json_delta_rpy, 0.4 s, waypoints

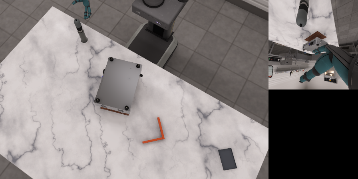R 494 -222 1092, 93 30 23, -2 63 -77, 81, tips 13 -10 103, 20 88 105, 6 89 105. Base. Camera 994 447 2072, -27 -17 -95, -54 84 0

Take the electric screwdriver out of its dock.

{"arm": {"position": {"x": -29.4, "y": -24.3, "z": 7.4}, "rotation": {"roll": 37.1, "pitch": 18.8, "yaw": -13.7}, "thumb": {"thumb_x": 0.0, "thumb_y": -0.4, "thumb_z": 0.8}, "index": {"index_x": 0.1, "index_y": 0.6, "index_z": 0.1}, "middle": {"middle_x": -0.1, "middle_y": -0.1, "middle_z": 0.7}}}
